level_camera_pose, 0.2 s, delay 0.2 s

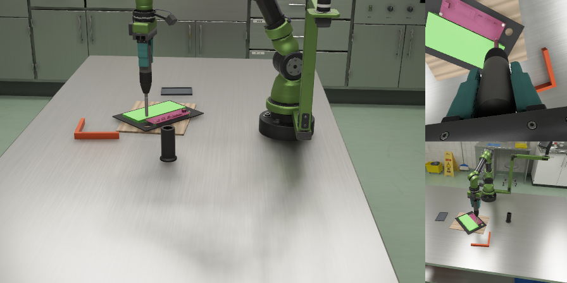R -197 502 1856, 0 100 0, -18 0 -98, 38. Camera 712, 0 38 92, 100 -1 0
R451626714500600500482500402038

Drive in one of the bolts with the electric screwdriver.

R451627714500600500482500402028
